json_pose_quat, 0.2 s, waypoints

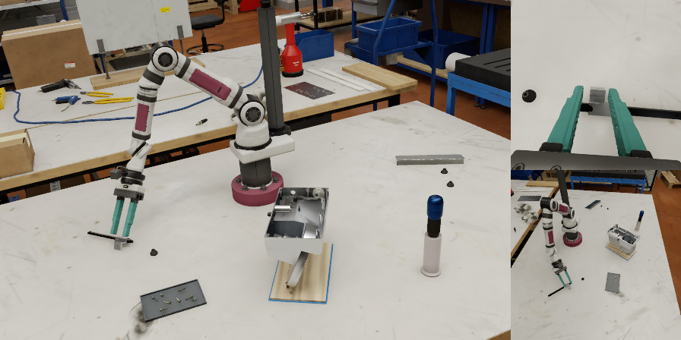R 77 -454 50, 44 -46 -77, -76 -65 -4, 34. Camera 1382 -471 818, -85 29 -45, 37 92 -10
{"arm": {"position": [0.077, -0.454, 0.050], "rotation": [0.124, 0.853, -0.397, 0.316], "gripper": 0.034}}

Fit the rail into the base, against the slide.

{"arm": {"position": [0.078, -0.456, 0.044]}}
